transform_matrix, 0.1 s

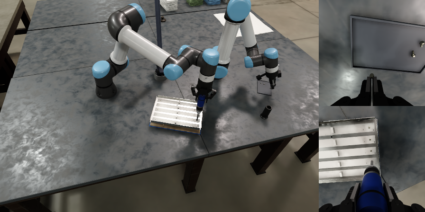R 494 103 230, 1 -1 -100, 50 86 -1, 38. L 348 718 59, 15 35 -93, -92 40 0, 2. Camera 1227 -321 1076, -65 16 -74, 24 97 0
right matrix: -0.865 0.502 0.010 0.494 0.502 0.865 -0.012 0.103 -0.015 -0.006 -1.000 0.230; gripper: 0.038
left matrix: -0.370 -0.916 0.153 0.348 -0.848 0.401 0.347 0.718 -0.379 -0.001 -0.925 0.059; gripper: 0.002

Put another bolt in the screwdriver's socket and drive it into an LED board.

right matrix: -0.864 0.503 0.008 0.494 0.503 0.864 -0.008 0.103 -0.011 -0.003 -1.000 0.228; gripper: 0.000
left matrix: -0.370 -0.916 0.153 0.348 -0.848 0.401 0.347 0.718 -0.379 -0.001 -0.926 0.059; gripper: 0.000
